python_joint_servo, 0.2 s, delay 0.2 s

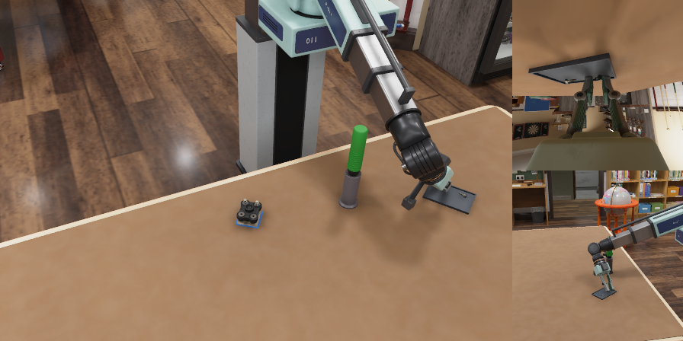R joints 6 70 92 93 38 -91 58, 602 79 25, -23 63 -74, -94 -33 1, 15. Torso joints 685. Base. Camera 1270 -720 879, -69 30 -66, 40 92 0
arm.servo_j([0.107, 1.220, 0.092, 0.093, 0.655, -1.583, 1.013])
arm.gripper.move(0.015)
torso.move(0.685)
base.move(0.000, 0.000, 0.000)

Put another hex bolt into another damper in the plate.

arm.servo_j([0.122, 1.199, 0.123, 0.123, 0.741, -1.795, 0.892])
